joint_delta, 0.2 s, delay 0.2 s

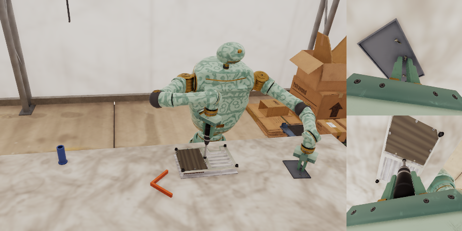R joints 107 45 -79 112 -129 127 78, 483 -191 199, 1 0 -100, -82 -57 0, 34. L joints 79 43 -68 74 -143 109 127, 604 323 15, 0 0 -100, 73 69 0, 11. Torso joints 211. Base. Camera 1696 -625 1013, -86 17 -49, 17 98 4

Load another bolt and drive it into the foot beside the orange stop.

R496500499499501498500466 L501499500497500500499489
